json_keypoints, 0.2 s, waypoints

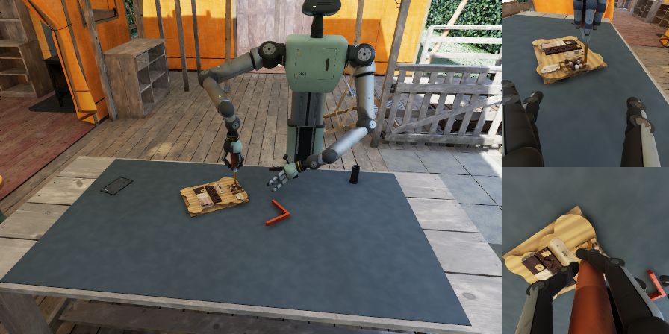R 419 -390 143, 3 -2 -100, -8 100 -3, 29, tips 0 -17 144, 23 -5 145, 0 29 149, -23 -1 145. L 413 -193 86, 0 -91 -42, -100 0 0, 126, tips 0 76 145, 23 -102 130, 0 -74 147, -23 -102 129. Base. Camera 1816 -134 987, -85 -10 -52, -11 99 0
{"right": {"points": [415.2, -387.0, 262.6, 420.8, -414.0, 143.3, 416.8, -365.7, 142.1], "thumb": [0.0, -17.0, 144.2], "index": [23.0, -4.8, 145.1], "middle": [0.0, 29.2, 148.6], "ring": [-23.0, -0.7, 144.9]}, "left": {"points": [413.1, -84.5, 136.9, 339.9, -193.1, 86.0, 486.0, -193.5, 86.5], "thumb": [0.0, 76.1, 145.4], "index": [23.0, -101.9, 129.9], "middle": [0.0, -73.8, 146.8], "ring": [-23.0, -102.5, 129.0]}, "base": [0.0, 0.0, 0.000]}

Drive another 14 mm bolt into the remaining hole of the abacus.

{"right": {"points": [416.8, -388.4, 258.5, 417.9, -406.8, 138.8, 415.0, -373.4, 138.3], "thumb": [0.0, -14.3, 143.6], "index": [23.0, -0.8, 146.1], "middle": [0.0, 16.0, 145.2], "ring": [-23.0, 3.4, 146.6]}, "left": {"points": [413.3, -84.9, 136.7, 340.1, -193.5, 85.8, 486.2, -193.9, 86.3], "index": [23.0, -103.3, 128.3]}, "base": [0.0, 0.2, 0.000]}
